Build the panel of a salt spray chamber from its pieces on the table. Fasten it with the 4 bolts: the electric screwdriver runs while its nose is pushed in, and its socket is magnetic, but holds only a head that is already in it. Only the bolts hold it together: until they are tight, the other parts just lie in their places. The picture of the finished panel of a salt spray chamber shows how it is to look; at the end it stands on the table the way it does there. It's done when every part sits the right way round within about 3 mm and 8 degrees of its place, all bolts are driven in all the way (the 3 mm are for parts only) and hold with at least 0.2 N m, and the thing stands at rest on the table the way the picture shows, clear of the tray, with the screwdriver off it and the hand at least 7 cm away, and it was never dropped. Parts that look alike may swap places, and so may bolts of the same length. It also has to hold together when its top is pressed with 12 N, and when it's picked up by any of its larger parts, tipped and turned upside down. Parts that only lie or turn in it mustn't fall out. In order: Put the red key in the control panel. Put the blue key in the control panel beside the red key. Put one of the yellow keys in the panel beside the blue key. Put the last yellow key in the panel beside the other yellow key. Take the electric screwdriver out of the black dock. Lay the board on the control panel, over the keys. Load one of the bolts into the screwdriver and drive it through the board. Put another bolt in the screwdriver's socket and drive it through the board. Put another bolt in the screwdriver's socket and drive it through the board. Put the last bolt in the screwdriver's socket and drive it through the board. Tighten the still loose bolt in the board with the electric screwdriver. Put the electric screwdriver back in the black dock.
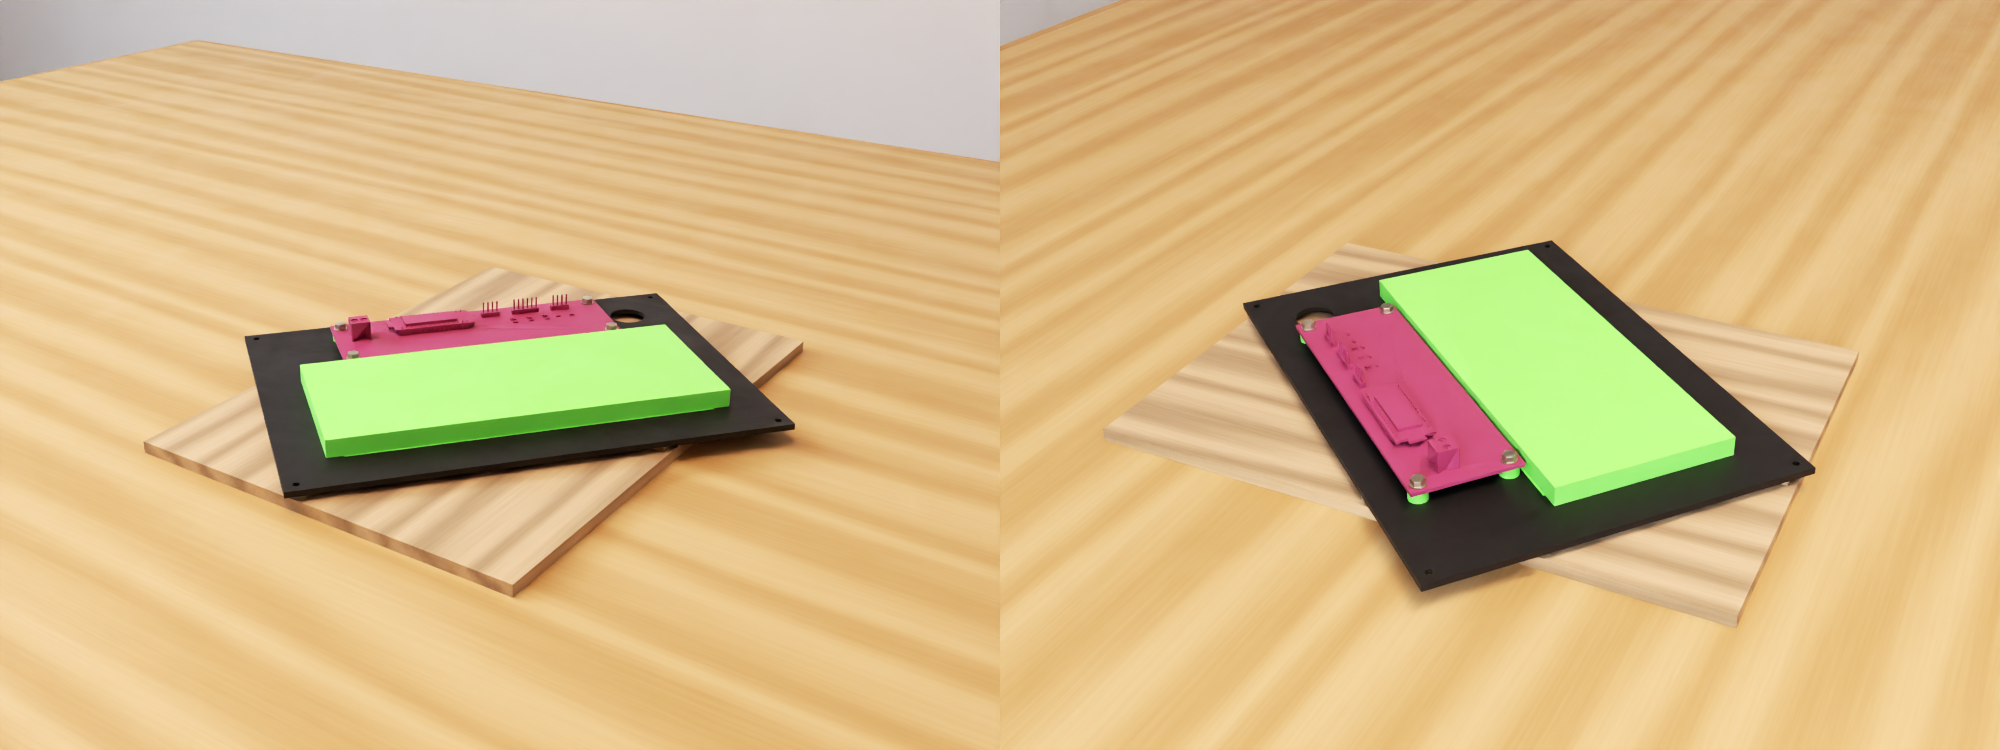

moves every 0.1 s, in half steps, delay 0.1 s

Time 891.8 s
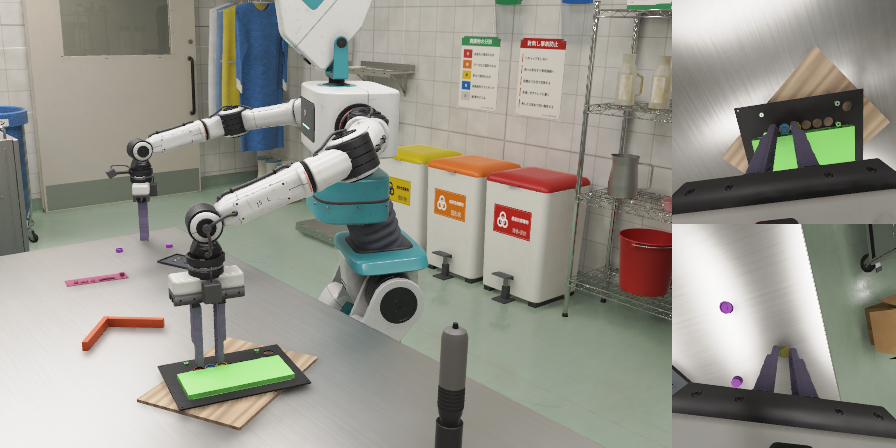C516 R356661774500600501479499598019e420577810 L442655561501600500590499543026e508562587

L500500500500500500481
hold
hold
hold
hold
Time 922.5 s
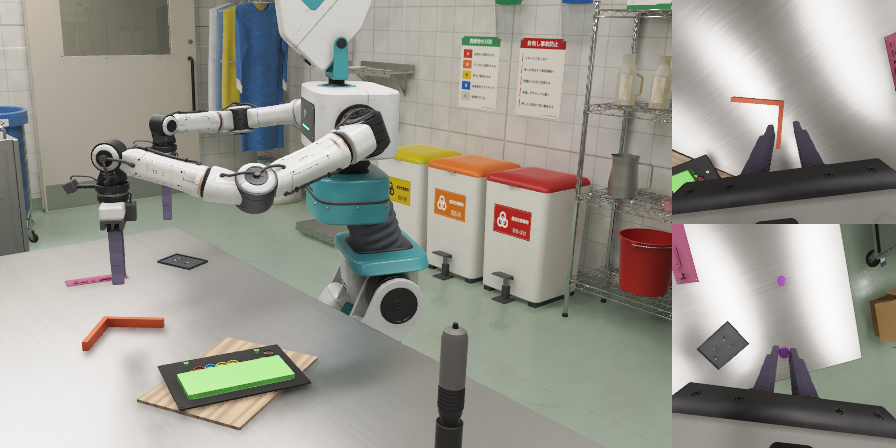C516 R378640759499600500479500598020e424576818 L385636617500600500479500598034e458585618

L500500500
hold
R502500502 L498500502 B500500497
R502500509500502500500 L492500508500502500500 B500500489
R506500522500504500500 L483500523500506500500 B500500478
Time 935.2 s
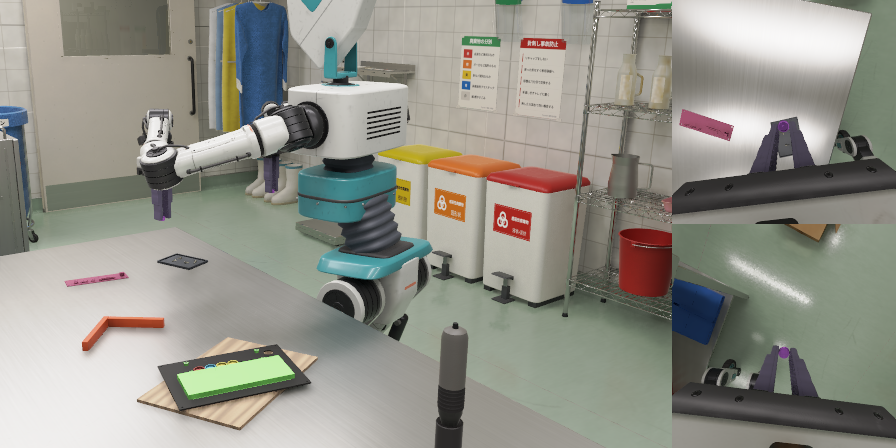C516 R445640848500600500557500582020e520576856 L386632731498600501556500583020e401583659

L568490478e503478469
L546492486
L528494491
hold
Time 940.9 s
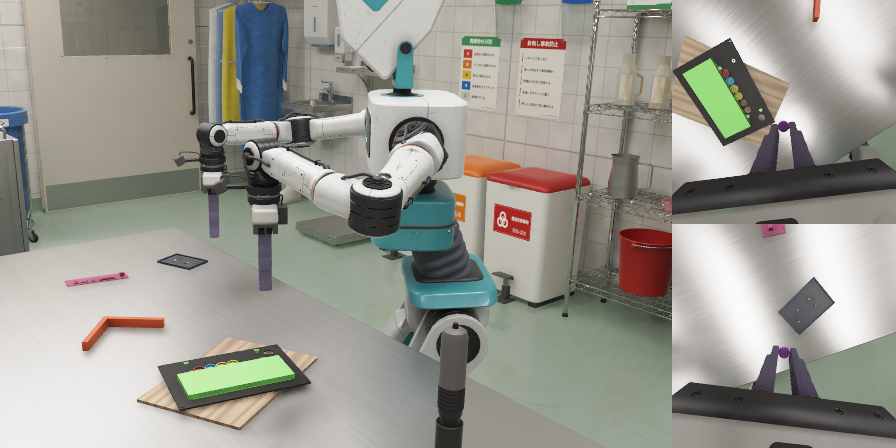C516 R417640708499600500480500598020e465577760 L470630589500600501480499598020e529575538

R501500506 L498500504 B500500577
R501500508500502500500 L495498505 B500500574
R502500511500504500500 L493498505500502500500 B500500571
R501500513 L491500504500504500500 B500500568
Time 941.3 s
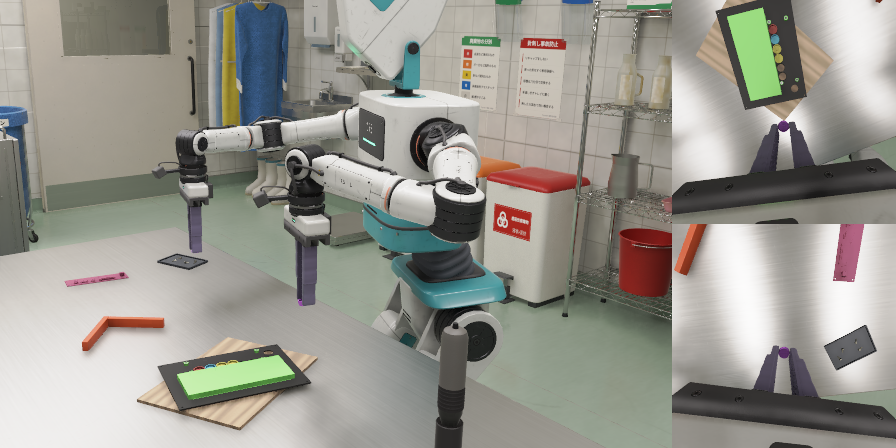C516 R412640676499600500458500591020e448578739 L491630573500600501458499591020e560575536

R499500515498502499500 L490500505 B500500564
R500500515498504499500 L489500506498502499500 B500500560
R498500519500504500500e501492518 L488500508498504499500 B500500555
R496500521500504500500 L485500508500504500500 B500500549
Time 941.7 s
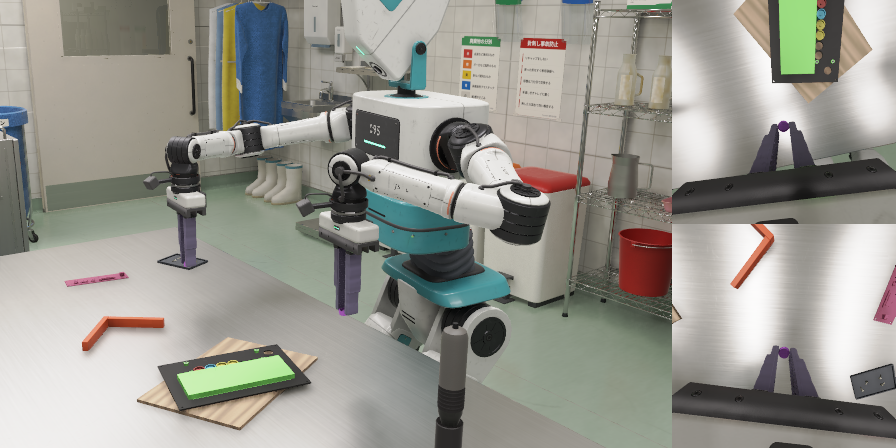C516 R414641652500600499443500582020e437577721 L510630563500600500443500582020e582577539

R497498521500504500500 L482500508500504500500 B500500543
R497502524500504500500 L481500507500506500500 B500500538
R493500524500506500500 L481500507500506500500 B500500533
R493500524 L481500506500504500500 B500500526
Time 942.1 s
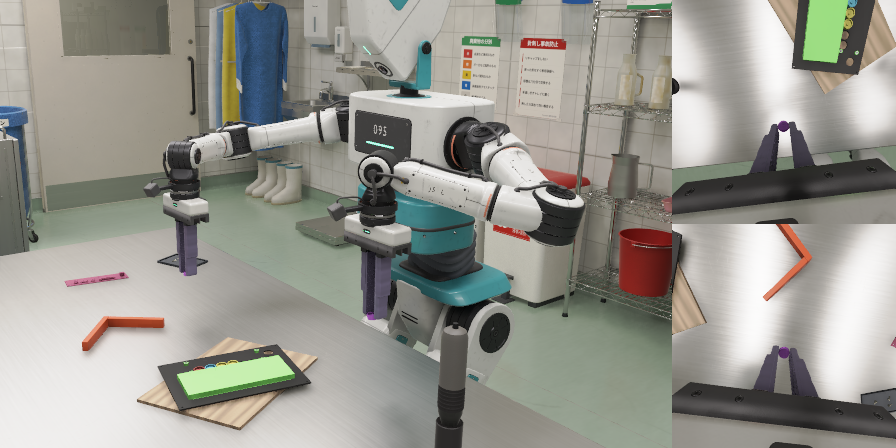C516 R417641638499600500436500577020e432577711 L521630559500600500436500577020e593578543

R494500525500504500500 L478500506500504500500 B500500519
R494500528500506500500 L477500507500506500500 B500500513
R493500528500506500500 L477500507500506500500 B500500507
R494500526501506498500 L477500507500506500500
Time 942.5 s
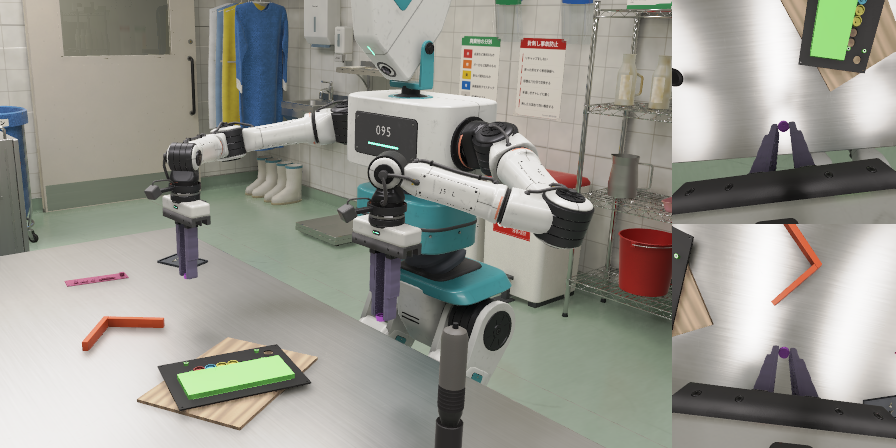C516 R417640637499600500435500576020e430577711 L522630559500600501434500576020e593580544

R494500523501506498500 L481500505
R496500515 L487500503500504500500
R498500509 L493500502
hold
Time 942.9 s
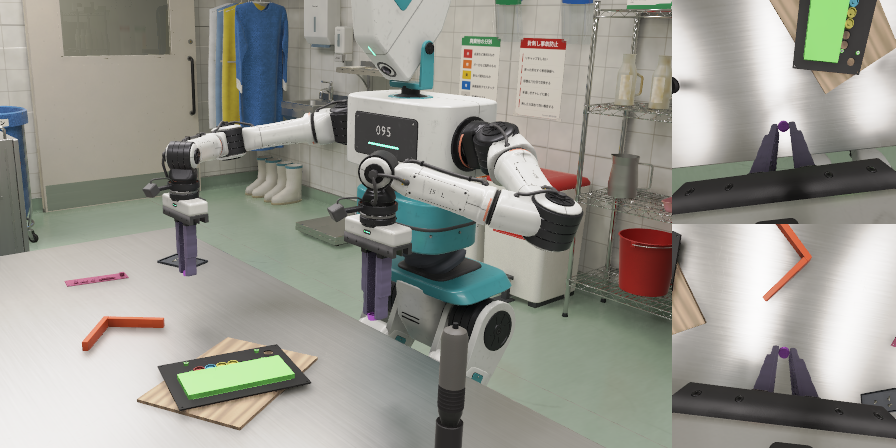C516 R416640641500600500437500578020e430577715 L518630560500600501437500578020e589581544

hold
hold
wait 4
L489502501
L477504502
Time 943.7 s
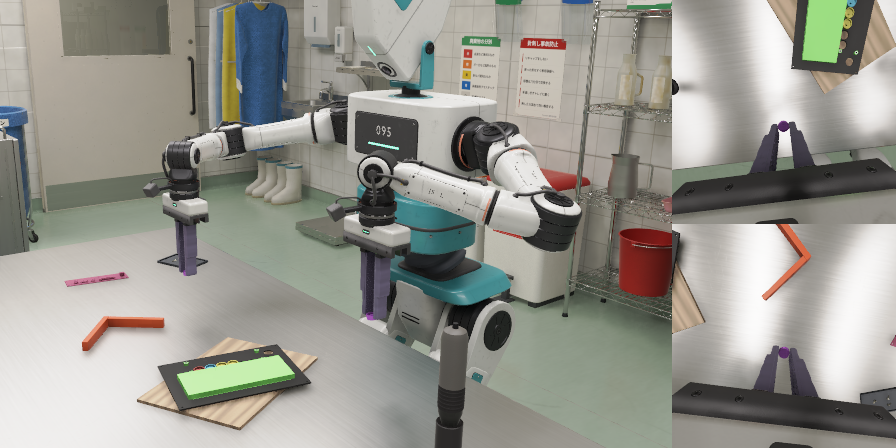C516 R416640641500600500437500578020e430577715 L518630560500600501437499578020e588581544

L457508506500492500500
L438512509500480500500e439498499
L424514511499464502500
L414512510499448502500
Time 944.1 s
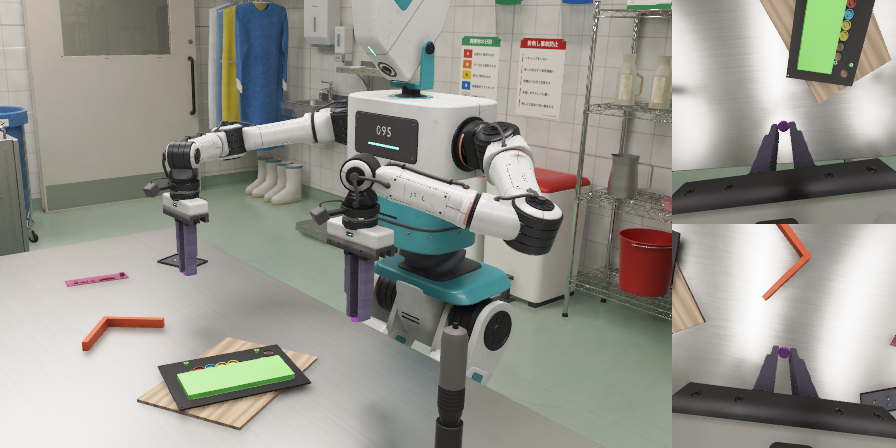C516 R416640641500600500437500578020e430577715 L507632562501600501429500570020e576582544

L413514512499442502500
L414516510499442502500e421506521
L414516507499442502500
L413514509499442502500
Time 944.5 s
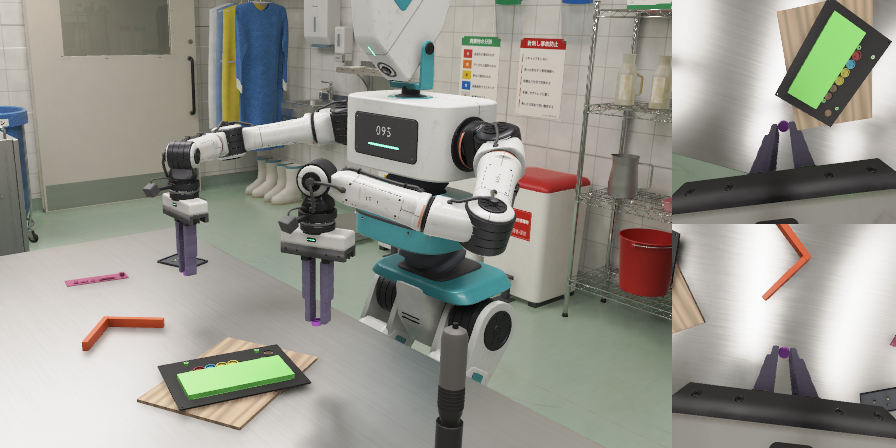C516 R416640641500600500437500578020e430577715 L488636564501600500406501533020e557584549

L412516511499442502500
L413516509497442503500
L414518510499440504500
L419520511499442504500
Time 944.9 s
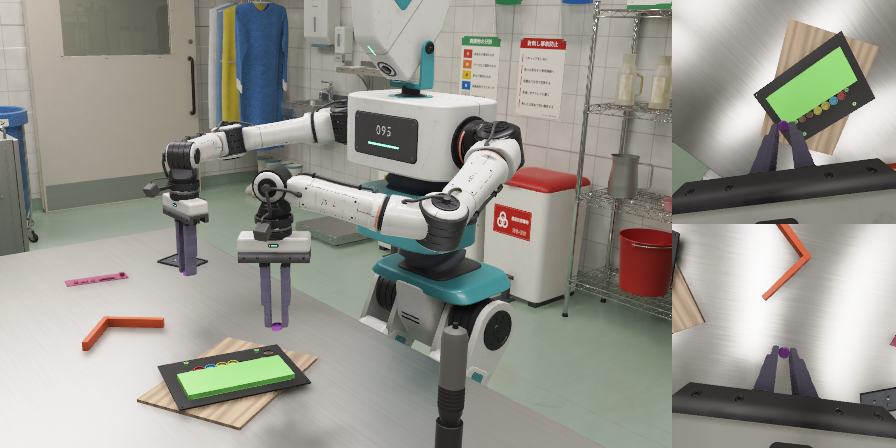C516 R416640641500600500437500578020e430577715 L469639566501600500401501489020e539585558

L438536509499452502500
L461550507499466502500
L480548502499480502500
L496534499
